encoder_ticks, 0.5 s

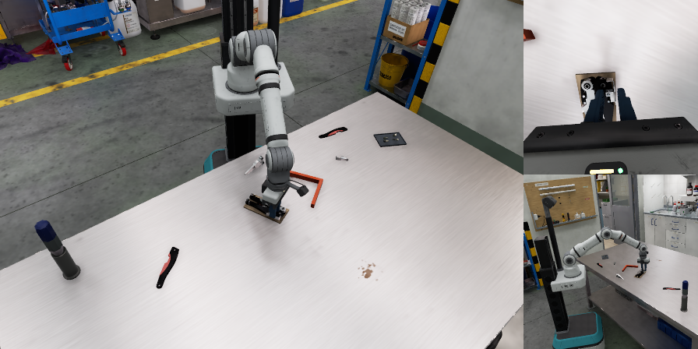R joints -2 57 69 -2 53 -51, 743 16 40, 2 -3 -100, 81 -59 3, 21. Torso joints 455. Base. Camera 1509 -167 979, -70 13 -70, 16 99 2
2028,2698,2831,2030,2649,1465,21,455,0,0,2048

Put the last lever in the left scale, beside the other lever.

1998,2621,2902,2029,2655,1481,25,455,0,0,2048
